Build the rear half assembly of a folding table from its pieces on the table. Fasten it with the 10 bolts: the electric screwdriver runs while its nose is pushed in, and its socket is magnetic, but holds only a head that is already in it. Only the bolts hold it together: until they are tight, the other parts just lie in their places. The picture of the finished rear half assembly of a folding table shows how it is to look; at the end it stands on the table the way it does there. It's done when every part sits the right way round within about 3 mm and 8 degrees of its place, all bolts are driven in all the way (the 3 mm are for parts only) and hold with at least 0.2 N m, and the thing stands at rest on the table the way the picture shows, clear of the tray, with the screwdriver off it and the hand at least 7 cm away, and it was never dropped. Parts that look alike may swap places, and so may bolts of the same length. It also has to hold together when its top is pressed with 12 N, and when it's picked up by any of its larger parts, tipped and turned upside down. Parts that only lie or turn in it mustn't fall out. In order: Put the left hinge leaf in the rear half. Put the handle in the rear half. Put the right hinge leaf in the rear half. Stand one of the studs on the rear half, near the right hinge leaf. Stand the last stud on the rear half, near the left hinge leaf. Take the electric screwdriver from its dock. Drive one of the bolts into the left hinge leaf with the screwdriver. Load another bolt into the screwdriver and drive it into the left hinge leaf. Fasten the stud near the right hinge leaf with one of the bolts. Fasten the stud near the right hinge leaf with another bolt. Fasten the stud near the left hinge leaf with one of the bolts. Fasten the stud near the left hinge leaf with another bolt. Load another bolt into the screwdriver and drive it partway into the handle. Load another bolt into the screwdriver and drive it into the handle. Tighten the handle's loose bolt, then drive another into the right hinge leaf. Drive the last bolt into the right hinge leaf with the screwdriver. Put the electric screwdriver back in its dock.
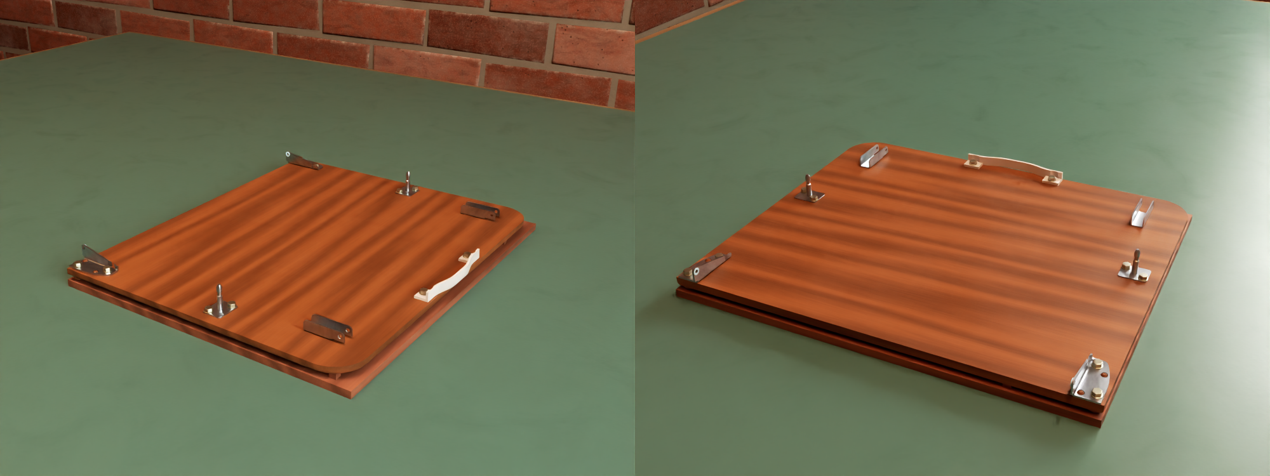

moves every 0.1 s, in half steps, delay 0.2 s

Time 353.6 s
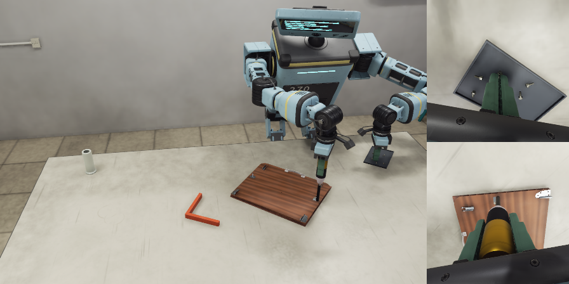C531 R588708540501600500456500410035e541657602 L667745611500600500519500598002e733681649

hold
hold
hold
hold
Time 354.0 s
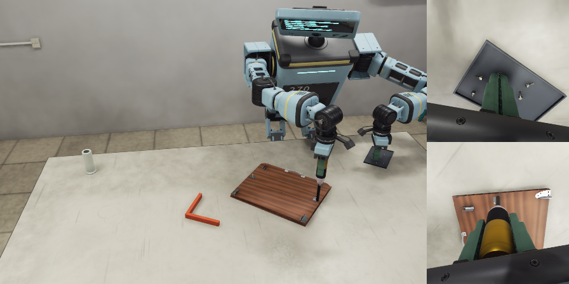C531 R588709540501600500456500410035e541657602 L667745611500600500519500598002e733681649

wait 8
R500504500500496500500
R500498500500492500500
R500496500502488499500
R502496499502486499500
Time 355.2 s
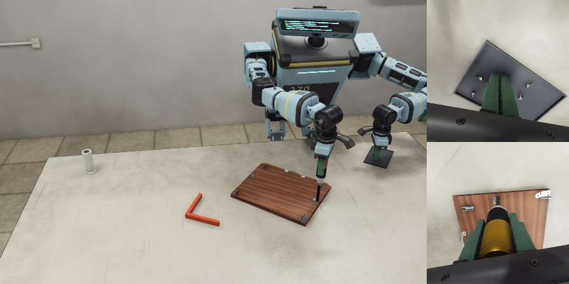C531 R588708540501600500459500409035e541656602 L667745611500600500519500598002e733681649

R503494501500496500500
R501492502500508500500
R501492502500504500500
R501492502500492500500
